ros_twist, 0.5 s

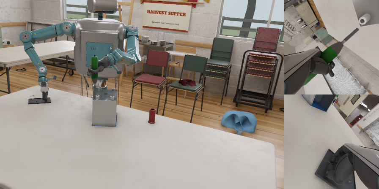R 312 -362 759, 0 0 -100, 98 22 0, 3, tips 18 34 107, 18 60 108, 6 44 74. L 744 12 1097, 97 -17 -19, 20 97 16, 0, tips 18 -62 117, 21 -67 124, 5 -38 120. Base. Camera 2086 132 1459, -94 10 -33, 9 99 7

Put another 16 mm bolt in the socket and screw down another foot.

right_twist: {linear: {x: 0.000, y: 0.000, z: 0.000}, angular: {x: 0.00, y: 0.00, z: 0.00}}
right_gripper: {position: 0.000}
right_thumb: {thumb_x: 0.000, thumb_y: 0.010, thumb_z: 0.000}
right_index: {index_x: 0.002, index_y: -0.013, index_z: 0.000}
right_middle: {middle_x: 0.000, middle_y: 0.000, middle_z: 0.000}
left_twist: {linear: {x: 0.000, y: 0.000, z: 0.000}, angular: {x: 0.00, y: 0.00, z: 0.00}}
left_gripper: {position: 0.000}
left_thumb: {thumb_x: 0.000, thumb_y: 0.000, thumb_z: 0.000}
left_index: {index_x: 0.000, index_y: 0.000, index_z: 0.000}
left_middle: {middle_x: -0.002, middle_y: -0.003, middle_z: 0.003}
cmd_vel: {linear: {x: 0.000, y: 0.000}, angular: {z: 0.000}}
